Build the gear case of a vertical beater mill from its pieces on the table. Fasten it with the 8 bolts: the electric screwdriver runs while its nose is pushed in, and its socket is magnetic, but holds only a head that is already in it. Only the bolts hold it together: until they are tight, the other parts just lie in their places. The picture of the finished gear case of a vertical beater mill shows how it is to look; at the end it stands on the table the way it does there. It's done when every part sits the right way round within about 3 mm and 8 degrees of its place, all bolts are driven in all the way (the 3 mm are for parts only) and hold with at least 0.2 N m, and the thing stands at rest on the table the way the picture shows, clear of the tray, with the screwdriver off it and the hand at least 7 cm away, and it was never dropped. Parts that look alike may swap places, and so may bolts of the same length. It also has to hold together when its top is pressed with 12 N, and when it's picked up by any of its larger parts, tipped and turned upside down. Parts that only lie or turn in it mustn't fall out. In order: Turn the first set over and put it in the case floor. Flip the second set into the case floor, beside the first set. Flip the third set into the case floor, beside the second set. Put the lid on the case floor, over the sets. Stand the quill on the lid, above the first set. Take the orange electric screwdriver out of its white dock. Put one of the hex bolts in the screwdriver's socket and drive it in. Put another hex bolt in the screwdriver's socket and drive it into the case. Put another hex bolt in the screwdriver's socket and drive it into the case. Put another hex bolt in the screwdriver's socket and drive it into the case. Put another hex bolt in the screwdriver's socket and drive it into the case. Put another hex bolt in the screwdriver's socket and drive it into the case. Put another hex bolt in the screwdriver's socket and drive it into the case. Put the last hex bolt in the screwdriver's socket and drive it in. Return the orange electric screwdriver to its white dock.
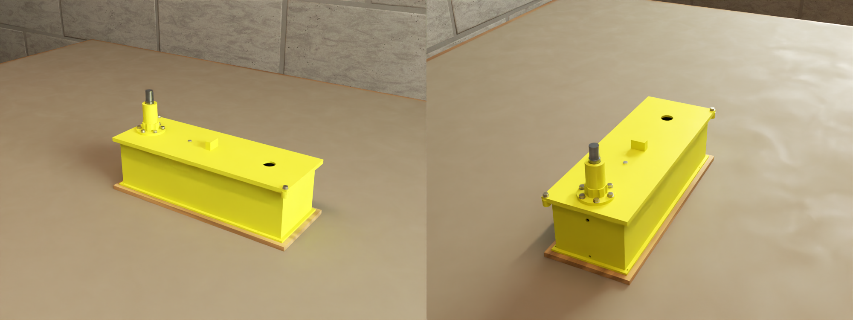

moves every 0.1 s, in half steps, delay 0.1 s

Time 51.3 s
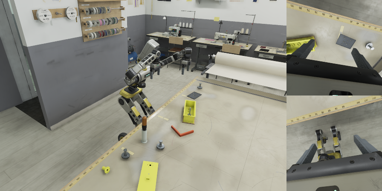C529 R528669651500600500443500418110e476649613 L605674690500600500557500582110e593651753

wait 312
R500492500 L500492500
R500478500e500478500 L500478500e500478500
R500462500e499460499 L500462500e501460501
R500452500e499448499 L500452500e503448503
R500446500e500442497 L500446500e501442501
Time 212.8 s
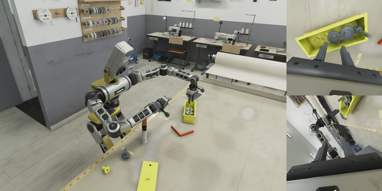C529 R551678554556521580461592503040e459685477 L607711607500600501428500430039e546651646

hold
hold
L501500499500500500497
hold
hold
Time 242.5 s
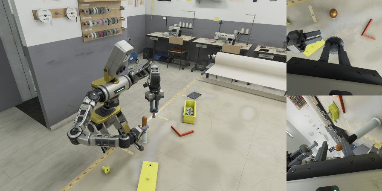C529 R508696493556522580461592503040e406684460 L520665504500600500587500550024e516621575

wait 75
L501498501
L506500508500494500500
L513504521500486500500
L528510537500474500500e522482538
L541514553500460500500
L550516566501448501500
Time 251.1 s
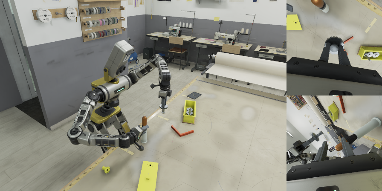C529 R508696493556522580461592503040e406684460 L541674532500600500530500595024e530614603

L557518576500438500500e525506567
L557518576501440501500e530520567
L560520576501440501500e530528567
L560522576501440499500e530532567
L559520577501440499500e527536567
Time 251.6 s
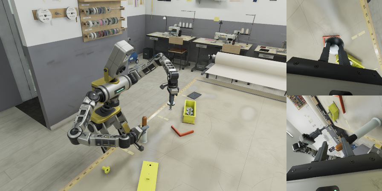C529 R508696493556522580461592503040e406684460 L557680553501600500473500596024e537620622

L559520577500438500500e523538566
L559520577500438500500e519542565
L559520575500440500500
L560520576500440500500e509540552
L560518576500438500500
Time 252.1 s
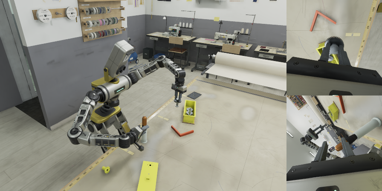C529 R508696493556522580461592503040e406684460 L573686574501600500425501566024e541630639

L559520577500438500500
L557520576500440500500e503534541
L560520576500440500500
L560522576501440501500
L560522576501440499500
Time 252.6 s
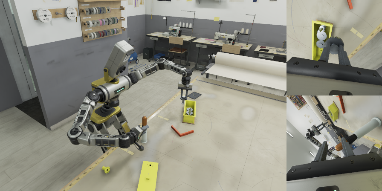C529 R508696493556522580461592503040e406684460 L589692595500600500401500514024e542639649

L560524576501440499500e503530520
L562522577500440500500
R500500500 L560524576500440500500
L554526568501444499500
L547528558501452499500
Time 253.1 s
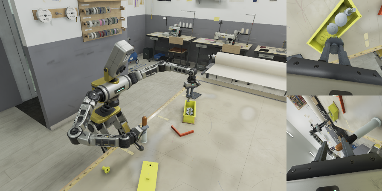C529 R508696493556522580461592503040e406684460 L603698614500600500407500464024e542644652

L534530543501466499500
L522530529500478500500
L510524512500488500500
L503516503
L500506497
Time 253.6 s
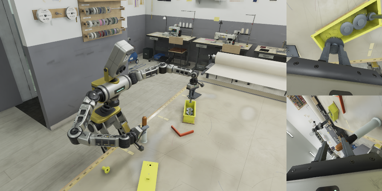C529 R508696493556522580461592503040e406684460 L610706622500600500418500443024e544648651

hold
hold
hold
L500498500
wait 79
L500504500497500500500
L500512503493500502500
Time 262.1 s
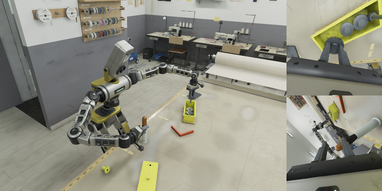C529 R508696493556522580461592503040e406684460 L610707622500600500418500443024e544649651

L502528504486500503500
L503540503480500503500
L502548504479500505500
L500548506479500505500
L500544506483500503500
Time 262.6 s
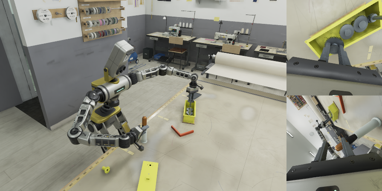C529 R508696493556522580461592503040e406684460 L610717623496599485418488444024e544654653

L502536504490500502500
L501528501496500502500
L501522499
L501514499
L500508500
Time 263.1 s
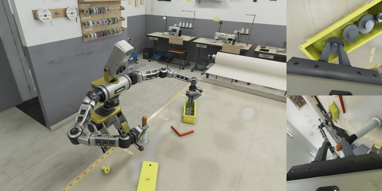C529 R508696493556522580461592503040e406684460 L611726623494597478418483445024e545659652

hold
hold
L499498499
hold
hold
hold
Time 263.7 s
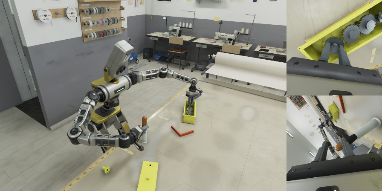C529 R508696493556522580461592503040e406684460 L611727623494597478418483445024e545660652

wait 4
L499502501
L499504501
L500506500
L500504500
L500502500
L500502503
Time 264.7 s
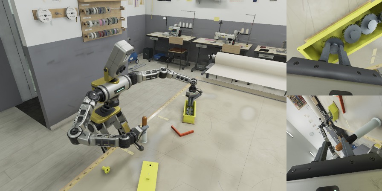C529 R508696493556522580461592503040e406684460 L611728623494597478418483445024e545660652

L502500504
hold
L500498503501500499500
L499498501504500498500
L499500499507500498500
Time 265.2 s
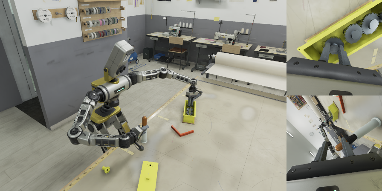C529 R508696493556522580461592503040e406684460 L611729624495598479418484445024e545660652

L499500499508500497500
L500500497508500497500
L500500497507500498500
L500500497507500498500
L498500496508500497500
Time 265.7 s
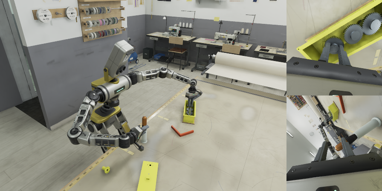C529 R508696493556522580461592503040e406684460 L610729623496599485418488444024e545659652

L498500496510500498500
L498500496510500498500
L498500496508500497500
L500500494507498498500
L500500494507496498500
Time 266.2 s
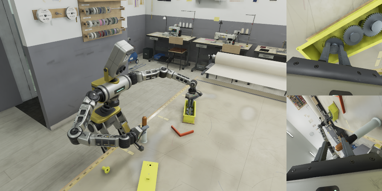C529 R508696493556522580461592503040e406684460 L610730622499600493418495443024e545658651

L498500496507498498500
L498500496504502498500
L500500497503504500500
L500500497503506500500
hold
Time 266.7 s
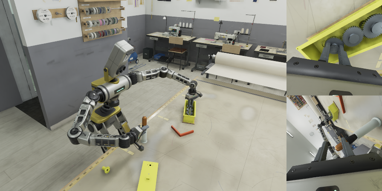C529 R508696493556522580461592503040e406684460 L610730621500600499418499443024e546657650

L499502499501498499500
hold
hold
hold
hold
hold
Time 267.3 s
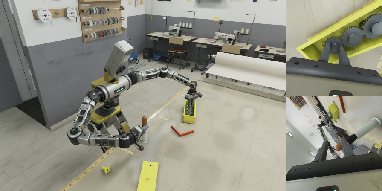C529 R508696493556522580461592503040e406684460 L610730621500600500418501443024e546657649

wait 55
L500502500500500500514
L500500500
L500498500500500500494
L500490500
L500480500
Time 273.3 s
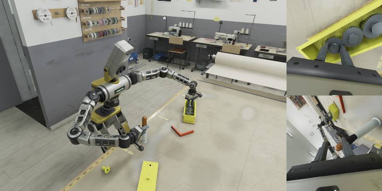C529 R508696493556522580461592503040e406684460 L610730621500600501418501443032e546657650

L503464500
L503448500500500500507
L501434501
L500430500
L499444499
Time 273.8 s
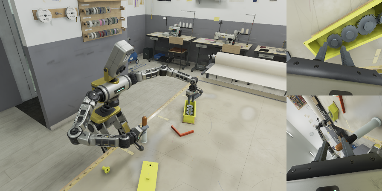C529 R508696493556522580461592503040e406684460 L610719621501600501418501443039e545653651

L500464500
L500482500
L500494500500500500505
hold
L500500500500500500497
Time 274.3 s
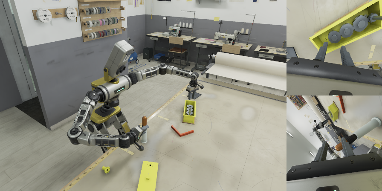C529 R508696493556522580461592503040e406684460 L610710621501600501418501443044e544651651

hold
hold
hold
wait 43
R499496499494500503500 L493496499
R498492496489500509500 L483490495
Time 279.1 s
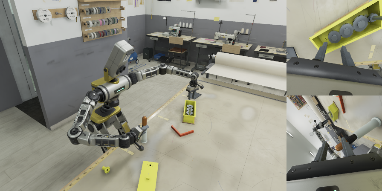C529 R508696493556522580461592503040e406684460 L610710621501600501418501443041e544651651

R497484492476500516500 L463480493
R494478486465500525500 L444470489
R492476479454500534500 L429458485
R492480473445500541500 L417452480
R489494465440500543500e548436493 L412446480
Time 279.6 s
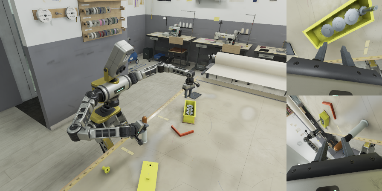C529 R507691490549551571445581480040e409674458 L599703618501600501418501443041e539649660

R485510458440500543500 L412444483
R483530451440500543500 L412446483500500503500
R481542447440500543500 L413450481
R484542450445500538500 L419452481
R486534457451500534500 L425458484
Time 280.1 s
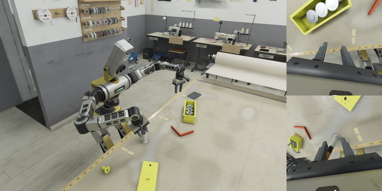C529 R503695478520594529422533447040e422661458 L575689613502600501418502443041e533649670

R491526469465500525500 L444470489
R494516480478500518500e524486506 L466482493
R497508489489500509500 L484492496e497494500
L493498499
L499498499
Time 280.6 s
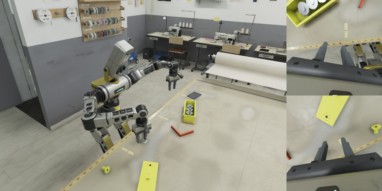C529 R501701470500600500418500443040e430657459 L563682610501600501418501443041e531649671

hold
R501502501
hold
hold
hold
R496500499 L500500497 B494500494
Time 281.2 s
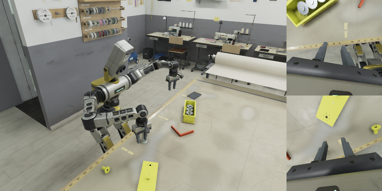C529 R501701470500600500418500443040e430657459 L562682610501600501418501443041e531648671

R487500493500502500500 L501500487500502500500 B482500484
R471498487500506500500 L501498473500506500500 B469501473
R461498483499508499500 L502496463500508500500 B458501464
R461498483500508500500 L502500460499510499500 B449502455
R463498484500508500500 L499500463499508499500 B442503449
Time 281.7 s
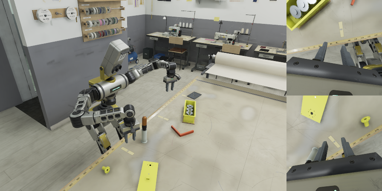C529 R473701471500600500411500454040e396657471 L553682601500600501411500454041e529644666

R466498490500508500500 L498498468499506499500 B437503444
R476500494500506500500 L498498476500506500500 B435503443
R484500496 L497500483 B436503443
R496500499 L500502497 B440503447
R507500501 L504502507 B446503452
